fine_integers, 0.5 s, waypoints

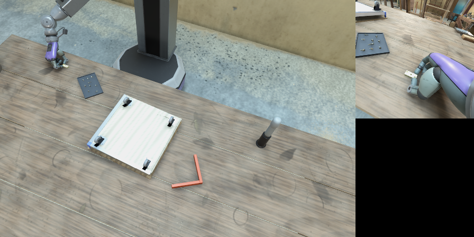R 643 -195 -3, -1 42 -91, 100 3 0, 0, tips 17 34 104, 19 61 104, 6 37 87, -9 32 78, -19 32 70. Base. Camera 1391 686 1107, -51 -14 -85, -35 93 5
64282,-19547,-255,-19551,-20076,-4244,0,1734,3406,10407,1880,6077,10421,582,3664,8663,-877,3175,7791,-1852,3188,7004,0,0,0

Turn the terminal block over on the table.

64282,-19548,-247,-19550,-20076,-4244,41,1830,3617,10228,1977,5666,10210,682,3464,8263,-877,3075,7391,-1652,3088,6604,-12,-10,0
